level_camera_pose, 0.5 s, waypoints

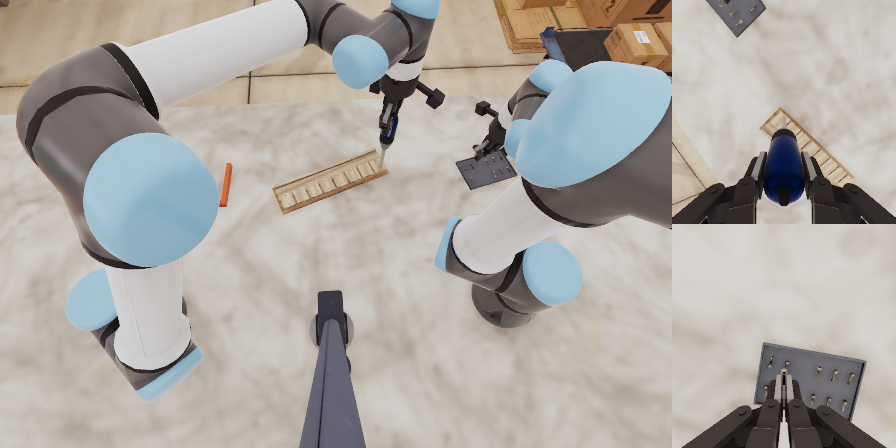R 395 772 552, -9 99 7, 88 5 47, 2. L 123 622 539, -1 100 0, -37 0 -93, 36. Camera 841, 0 91 41, 100 0 0
R599693388491599507588505547002 L531655385499600500463500407036

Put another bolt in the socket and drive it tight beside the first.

R584688385465592517568513572000 L531656385499600500463500407026
